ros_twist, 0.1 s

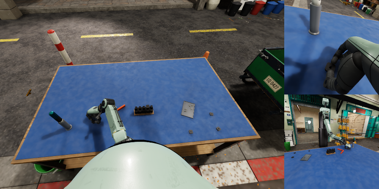R 554 329 0, -29 19 -94, 54 84 1, 11, tips 23 34 129, 24 75 131, 8 53 79, -14 50 70. Base. Camera 104 -8 890, 61 -6 -79, -10 -100 0

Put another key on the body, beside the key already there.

twist: {linear: {x: 0.000, y: 0.000, z: 0.000}, angular: {x: 0.00, y: 0.00, z: 0.00}}
gripper: {position: 0.000}
thumb: {thumb_x: 0.000, thumb_y: 0.000, thumb_z: 0.000}
index: {index_x: 0.000, index_y: 0.000, index_z: 0.000}
middle: {middle_x: 0.000, middle_y: 0.000, middle_z: 0.000}
ring: {ring_x: 0.000, ring_y: 0.000, ring_z: 0.000}
cmd_vel: {linear: {x: 0.000, y: 0.000}, angular: {z: 0.00}}
